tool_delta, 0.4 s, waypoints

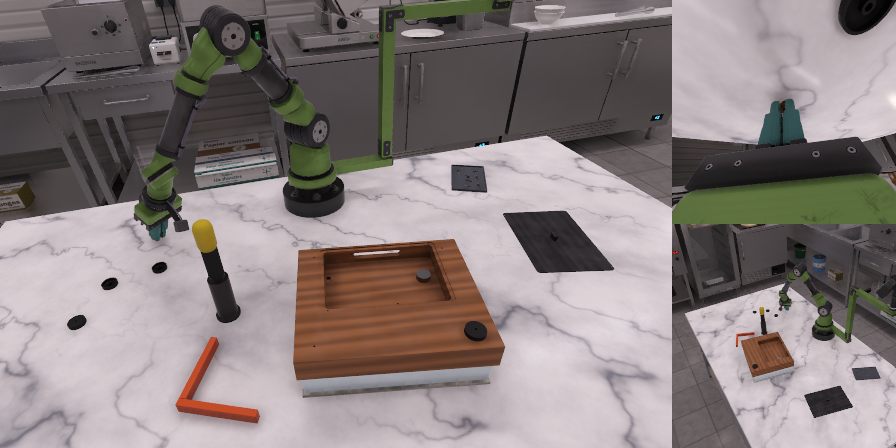R -474 565 786, -40 88 24, -51 0 -86, 7. Camera 592, -3 58 81, 100 5 0

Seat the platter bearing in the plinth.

R498499468500512500499
